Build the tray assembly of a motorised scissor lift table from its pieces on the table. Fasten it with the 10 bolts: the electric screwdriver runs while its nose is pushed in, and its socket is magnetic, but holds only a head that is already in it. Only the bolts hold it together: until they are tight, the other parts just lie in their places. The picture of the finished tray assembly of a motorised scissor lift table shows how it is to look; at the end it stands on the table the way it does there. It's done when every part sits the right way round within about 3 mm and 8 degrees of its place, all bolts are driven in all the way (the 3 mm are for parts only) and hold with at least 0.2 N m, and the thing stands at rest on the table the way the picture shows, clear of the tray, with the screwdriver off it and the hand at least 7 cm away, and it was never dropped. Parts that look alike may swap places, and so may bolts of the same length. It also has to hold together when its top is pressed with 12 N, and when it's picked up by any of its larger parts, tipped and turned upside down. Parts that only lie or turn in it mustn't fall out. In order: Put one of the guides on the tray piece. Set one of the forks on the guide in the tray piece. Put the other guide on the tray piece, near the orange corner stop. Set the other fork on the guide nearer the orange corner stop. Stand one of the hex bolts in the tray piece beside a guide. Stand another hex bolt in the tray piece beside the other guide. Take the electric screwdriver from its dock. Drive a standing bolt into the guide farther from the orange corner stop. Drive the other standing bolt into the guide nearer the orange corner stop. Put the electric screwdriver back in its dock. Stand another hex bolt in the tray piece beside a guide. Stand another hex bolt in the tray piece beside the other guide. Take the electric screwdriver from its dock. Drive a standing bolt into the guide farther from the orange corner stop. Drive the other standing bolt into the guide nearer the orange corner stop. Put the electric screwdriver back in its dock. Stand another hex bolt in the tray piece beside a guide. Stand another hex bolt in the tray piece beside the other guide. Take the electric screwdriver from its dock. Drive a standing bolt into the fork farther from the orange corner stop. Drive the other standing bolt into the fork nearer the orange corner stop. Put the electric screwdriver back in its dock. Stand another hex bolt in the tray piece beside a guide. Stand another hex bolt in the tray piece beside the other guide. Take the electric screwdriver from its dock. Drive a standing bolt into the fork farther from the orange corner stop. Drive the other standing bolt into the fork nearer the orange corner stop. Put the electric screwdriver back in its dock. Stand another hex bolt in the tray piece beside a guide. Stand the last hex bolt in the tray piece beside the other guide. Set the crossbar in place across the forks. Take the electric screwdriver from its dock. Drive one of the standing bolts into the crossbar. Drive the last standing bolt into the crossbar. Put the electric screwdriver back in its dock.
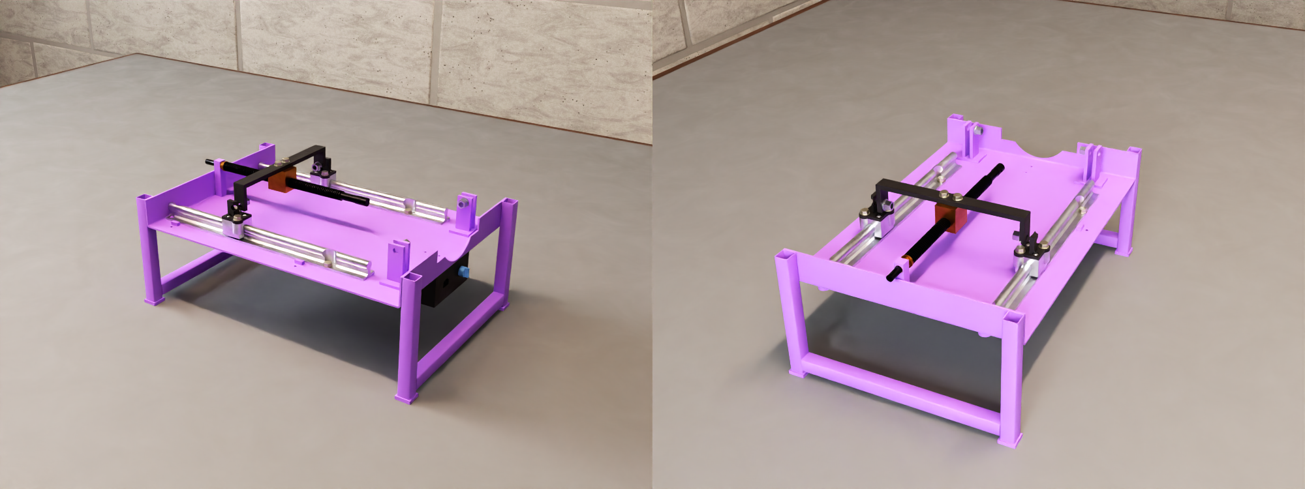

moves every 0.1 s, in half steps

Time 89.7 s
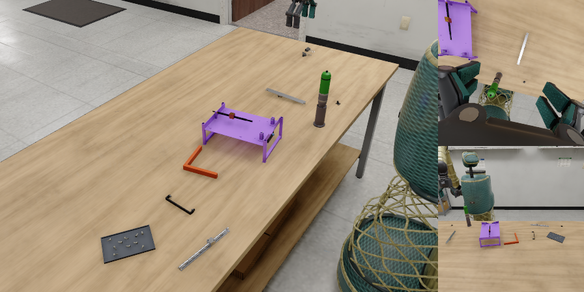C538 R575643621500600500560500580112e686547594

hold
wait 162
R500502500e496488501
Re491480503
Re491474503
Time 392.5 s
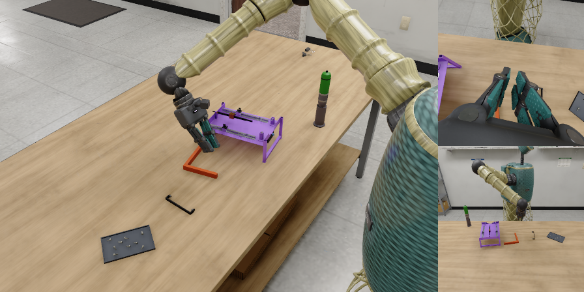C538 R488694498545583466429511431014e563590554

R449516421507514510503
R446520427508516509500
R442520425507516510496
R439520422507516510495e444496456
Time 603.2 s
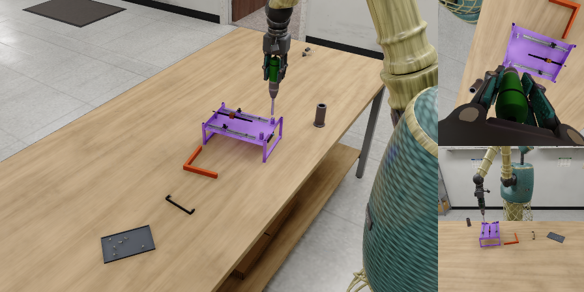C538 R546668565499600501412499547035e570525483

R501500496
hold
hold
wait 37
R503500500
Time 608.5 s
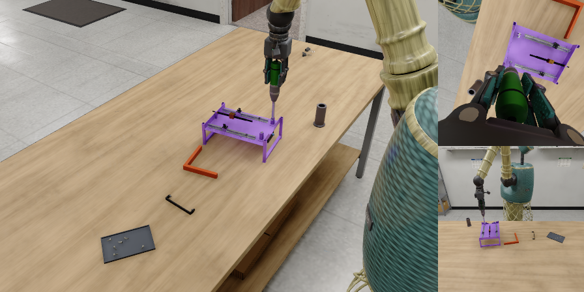C538 R547671565499600501412498547035e569526485

hold
R500504500
hold
hold
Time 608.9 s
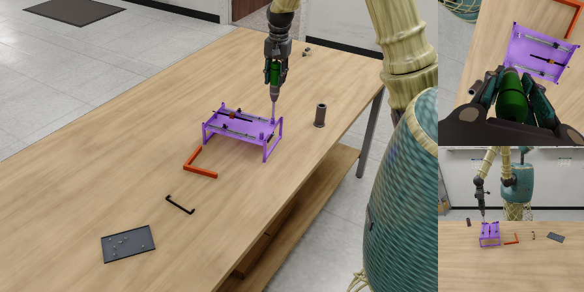C538 R547671565499600501412499547035e569526485

hold
hold
hold
hold
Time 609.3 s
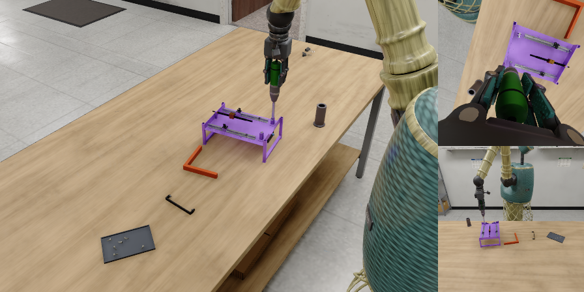C538 R547671565499600501412499547035e569526485

R500502500
R500498500
R497492500
R494482500
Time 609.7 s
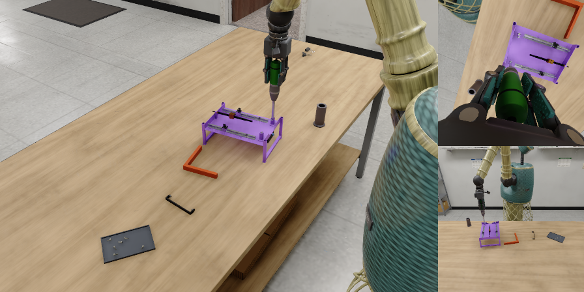C538 R547670565499600501412499547035e569526485

R490468504
R487450507e501492475
R480438511
R470432515
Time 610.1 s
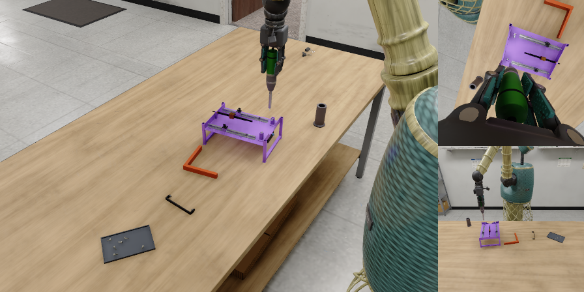C538 R544661567499600501412499547035e569524479

R460432522e491498479
R453436529
R446448533
R438460537501500501500e471516511
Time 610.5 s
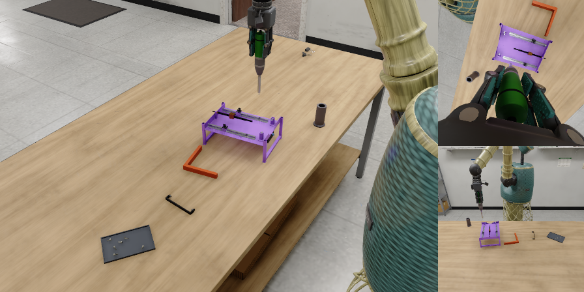C538 R532647574499600501412499547035e567525477

R433474540
R431494535
R434514535e458534532
R441532534
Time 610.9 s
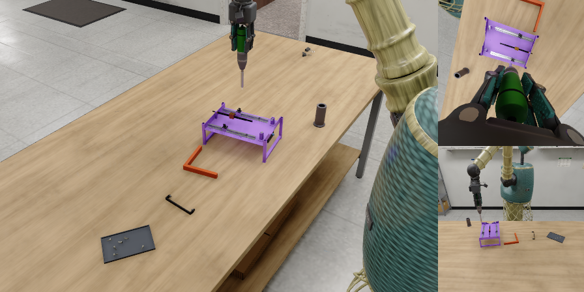C538 R518647582499600501412499547035e558531483

R444542531
R449552524
R457560519e460540533
R469564514
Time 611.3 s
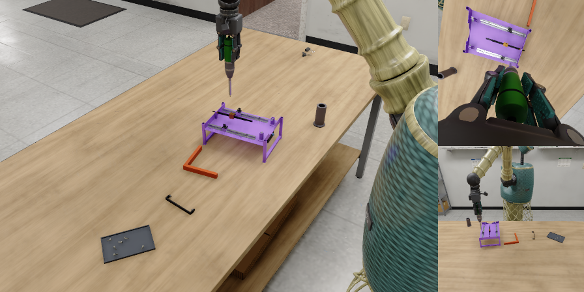C538 R506660589499600501412499547035e549540492

R477560511
R484548510
R489538503501500501500
R493528501e483516508
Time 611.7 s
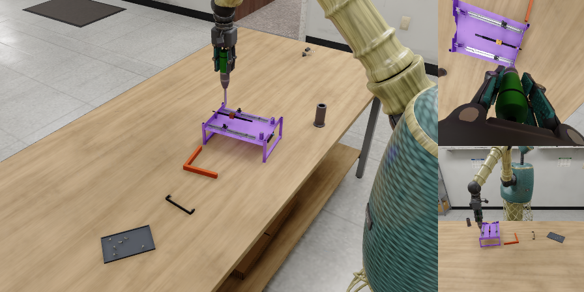C538 R503671591499600502412498547035e544547498

R497518500
R500510500
R503506497
R503500497
